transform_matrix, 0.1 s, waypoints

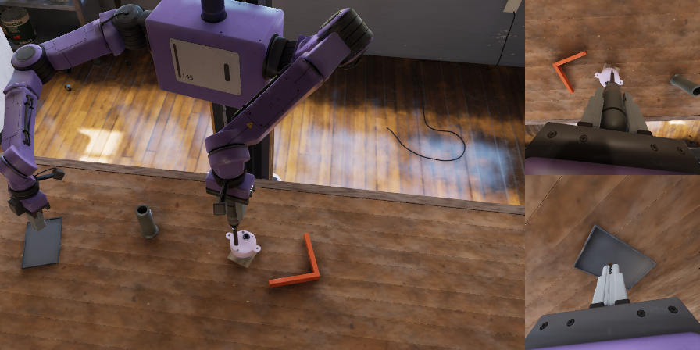R 600 -311 820, 18 0 -98, 29 96 6, 2. L 504 220 1009, 0 0 -100, -2 -100 0, 31. Base. Camera 1067 488 1923, -58 -20 -79, -33 95 0
right matrix: -0.941 0.287 0.179 0.600 0.292 0.956 0.003 -0.311 -0.170 0.055 -0.984 0.820; gripper: 0.002
left matrix: 1.000 -0.021 -0.001 0.504 -0.021 -1.000 0.001 0.220 -0.001 -0.001 -1.000 1.009; gripper: 0.031
base: 0.000 0.000 0.000

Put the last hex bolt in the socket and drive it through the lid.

right matrix: -0.979 0.068 0.195 0.587 0.087 0.992 0.089 -0.298 -0.187 0.104 -0.977 0.838; gripper: 0.000
left matrix: 1.000 -0.020 -0.005 0.504 -0.020 -1.000 0.000 0.220 -0.005 0.000 -1.000 1.009; gripper: 0.000
